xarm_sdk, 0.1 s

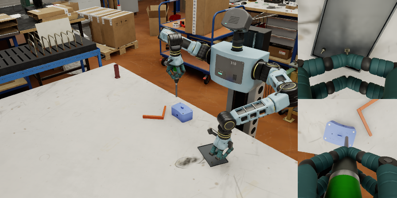R 418 -142 276, -3 0 -100, 17 -98 -1, 0, tips 20 -5 125, 19 6 126, -19 10 128, -19 -15 130. L 536 290 27, 1 -4 -100, -100 2 -1, 0, tips 19 4 108, 19 -5 108, -19 -6 109, -19 5 108. Base. Camera 1352 833 929, -52 -69 -51, -78 63 -6
right.set_servo_cartesian([417.5, -141.6, 275.6, -179.7, 1.5, 10.1])
right.set_gripper_position(0)
right.move_thumb(20.2, -4.5, 125.3)
right.move_index(18.6, 5.6, 126.3)
right.move_middle(-18.6, 9.9, 128.1)
right.move_ring(-18.6, -15.4, 129.8)
left.set_servo_cartesian([536.4, 290.0, 27.4, -179.5, -2.3, -91.4])
left.set_gripper_position(0)
left.move_thumb(18.6, 4.3, 108.3)
left.move_index(18.6, -5.1, 108.3)
left.move_middle(-18.6, -5.7, 108.7)
left.move_ring(-18.6, 5.0, 108.4)
base.move(0.0, 0.0, 0.0)

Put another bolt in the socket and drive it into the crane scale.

right.set_servo_cartesian([417.6, -141.6, 276.5, -179.6, 1.5, 10.1])
right.move_thumb(18.1, 9.6, 116.6)
right.move_index(18.6, -21.7, 106.6)
right.move_middle(-18.6, -21.8, 105.3)
right.move_ring(-18.6, 22.1, 104.0)
left.set_servo_cartesian([521.9, 257.6, 36.8, -179.0, -9.9, -90.0])
left.move_thumb(18.6, -0.5, 104.7)
left.move_index(18.6, 2.3, 102.7)
left.move_middle(-18.6, 2.7, 102.2)
left.move_ring(-18.6, -3.2, 102.0)
base.move(0.1, 0.0, 0.0)
